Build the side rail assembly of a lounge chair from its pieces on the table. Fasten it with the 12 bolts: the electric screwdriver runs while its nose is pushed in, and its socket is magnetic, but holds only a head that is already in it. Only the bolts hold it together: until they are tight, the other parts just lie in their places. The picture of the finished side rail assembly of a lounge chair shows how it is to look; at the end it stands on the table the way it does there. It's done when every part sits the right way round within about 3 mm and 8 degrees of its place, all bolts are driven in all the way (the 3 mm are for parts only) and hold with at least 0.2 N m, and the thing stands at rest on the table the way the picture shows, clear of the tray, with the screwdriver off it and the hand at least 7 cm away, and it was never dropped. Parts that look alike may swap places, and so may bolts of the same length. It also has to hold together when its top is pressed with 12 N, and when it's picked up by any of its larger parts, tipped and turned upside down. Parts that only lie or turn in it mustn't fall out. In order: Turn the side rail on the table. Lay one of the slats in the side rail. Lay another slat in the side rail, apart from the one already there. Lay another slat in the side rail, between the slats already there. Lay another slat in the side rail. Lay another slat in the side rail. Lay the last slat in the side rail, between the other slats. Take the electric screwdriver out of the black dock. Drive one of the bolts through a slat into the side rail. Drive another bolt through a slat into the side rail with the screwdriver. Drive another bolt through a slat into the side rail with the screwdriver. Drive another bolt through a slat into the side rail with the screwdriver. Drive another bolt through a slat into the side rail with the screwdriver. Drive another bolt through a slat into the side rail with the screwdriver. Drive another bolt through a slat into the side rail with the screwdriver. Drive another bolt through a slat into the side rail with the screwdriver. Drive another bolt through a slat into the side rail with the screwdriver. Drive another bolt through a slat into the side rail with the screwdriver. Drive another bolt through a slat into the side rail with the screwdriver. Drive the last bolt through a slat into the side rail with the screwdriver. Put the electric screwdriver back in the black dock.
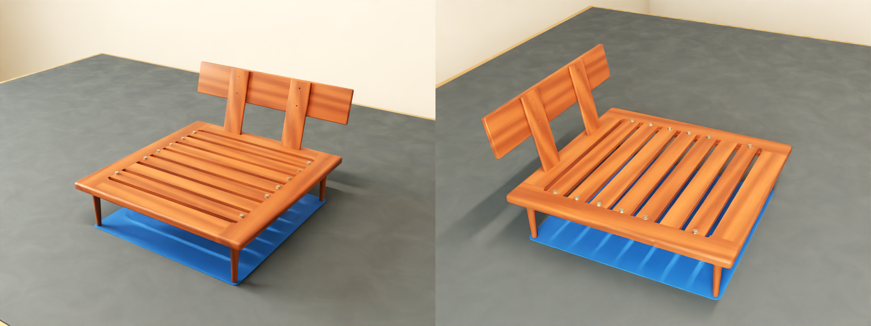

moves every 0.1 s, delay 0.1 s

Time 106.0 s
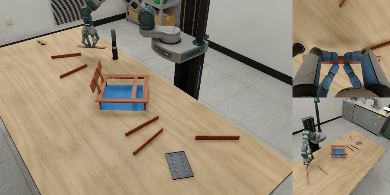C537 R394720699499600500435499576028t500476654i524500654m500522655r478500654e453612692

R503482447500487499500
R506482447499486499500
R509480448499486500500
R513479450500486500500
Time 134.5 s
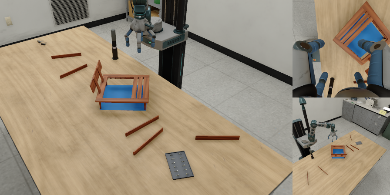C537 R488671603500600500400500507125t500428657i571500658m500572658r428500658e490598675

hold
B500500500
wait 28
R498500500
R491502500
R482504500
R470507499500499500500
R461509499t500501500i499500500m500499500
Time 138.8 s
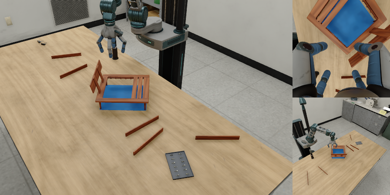C537 R441682606500600500400500504106t500437658i562500657m500562657r438500658e468604671

R445511516t500504500i492500500m500492500r507500500
R446509518500499501500t500508499i487500499m500487499r512500499
R448510520500499501500t500511499i483500498m500483498r517500498
R450513522t500501500i503500500m500503500r498500500
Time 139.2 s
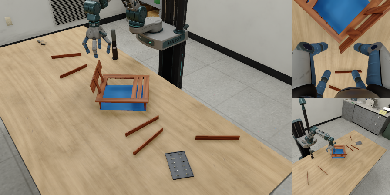C537 R421686612500600500400500503096t500441657i556500657m500556657r443500657e459607672

R453518525500499500500
R456521527
R457522527499499501500
R458521527499499501500
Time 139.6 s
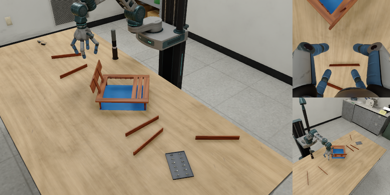C537 R401693623501600501400501501096t500442657i557500657m500557657r443500657e448611674

R458521528
R459523530
R461523532500499501500
R464523533
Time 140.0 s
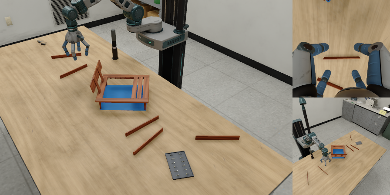C537 R381704636500600500400500500097t500442657i558500657m500558657r442500657e434618680

R467521530
R469518527
R476514523500499500500
R484510519
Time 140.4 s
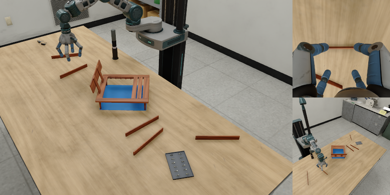C537 R368712649500600500400500499097t500442657i558500657m500558657r442500657e425624685

R489507514
R492505509
R495502504
hold
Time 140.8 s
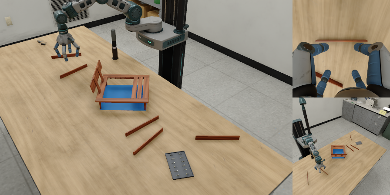C537 R363715654500600500400500498097t500442657i558500657m500558657r442500657e423626687

hold
R501500500
hold
hold
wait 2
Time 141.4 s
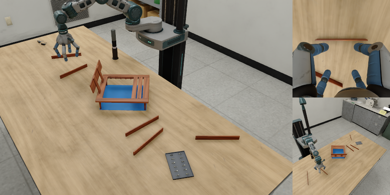C537 R363715654500600500400500498097t500442657i558500657m500558657r442500657e423626687

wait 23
R500502500
R502508499
R505516497
R509525495
R510532495
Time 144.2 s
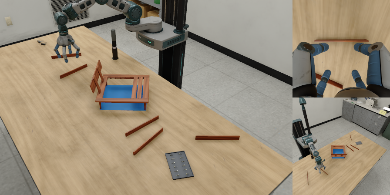C537 R365719653500600500400500498097t500442657i558500657m500558657r442500657e423627686

R509535496
R506534497
R504530497
R502524498
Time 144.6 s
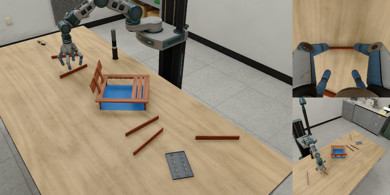C537 R368734652500600500400500498097t500442657i558500657m500558657r442500657e421633683

R501518499
R500512500
R500506500
R500502500
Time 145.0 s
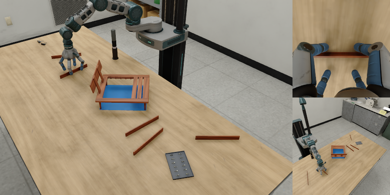C537 R368740651500600500400500498097t500442657i558500657m500558657r442500657e420636682

hold
Rt500507500i493500500m500493500r507500500
Rt500512500i488500500m500488500r512500500
Rt500511500i488500500m500488500r512500500
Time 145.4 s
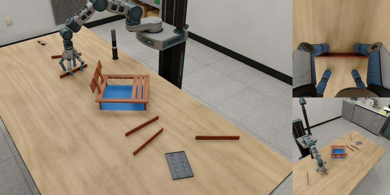C537 R368741651500600500400500498086t500448657i553500657m500553657r447500658e420636682

Rt500503500i494500500m500494500r506500500
Rt500507499i489500498m500489498r511500498
Rt500511497i483500496m500483496r517500496
Rt500508499i489500498m500489498r511500498
